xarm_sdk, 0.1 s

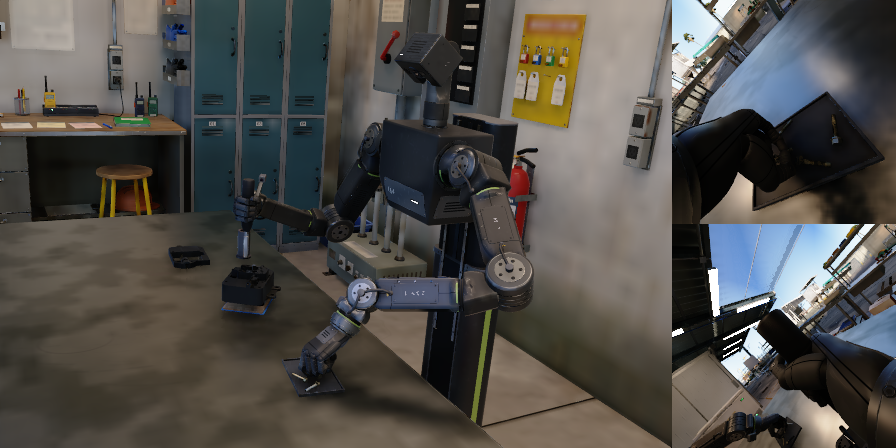R 475 -122 263, -25 97 6, 95 24 18, 0, tips 31 54 87, 16 29 61, 4 28 61, -7 24 58, -18 23 58. L 485 291 4, 0 0 -100, -100 -5 0, 0, tips 15 -34 89, 16 -45 91, 6 -38 53, -9 -36 47, -18 -35 43. Base. Camera 1020 1390 699, -43 -86 -28, -90 43 6
right.set_servo_cartesian([474.9, -121.6, 262.7, 69.8, -79.2, -145.4])
right.set_gripper_position(0)
right.move_thumb(30.7, 53.8, 86.6)
right.move_index(16.3, 28.9, 61.1)
right.move_middle(4.2, 27.5, 61.0)
right.move_ring(-7.3, 23.5, 58.3)
right.move_little(-17.6, 22.9, 57.6)
left.set_servo_cartesian([484.8, 290.9, 4.4, 179.9, 0.2, -86.9])
left.set_gripper_position(0)
left.move_thumb(14.9, -33.6, 89.0)
left.move_index(15.7, -45.3, 91.2)
left.move_middle(5.7, -37.7, 52.9)
left.move_ring(-8.7, -36.3, 47.2)
left.move_little(-18.0, -34.8, 43.0)
base.move(0.0, 0.0, 0.0)

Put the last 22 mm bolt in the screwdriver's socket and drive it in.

right.set_servo_cartesian([474.5, -121.7, 263.4, 70.9, -79.3, -146.6])
right.move_thumb(28.2, 62.9, 80.1)
right.move_index(17.7, 38.0, 42.2)
right.move_middle(3.7, 38.4, 46.8)
right.move_ring(-8.4, 36.5, 42.3)
right.move_little(-18.9, 34.8, 37.5)
left.set_servo_cartesian([464.8, 289.2, 17.6, 179.8, 0.2, -85.4])
left.move_thumb(17.4, -47.3, 81.1)
left.move_index(18.7, -31.4, 80.2)
left.move_middle(5.7, -37.8, 52.8)
left.move_ring(-9.1, -35.8, 46.6)
left.move_little(-17.4, -34.0, 43.2)
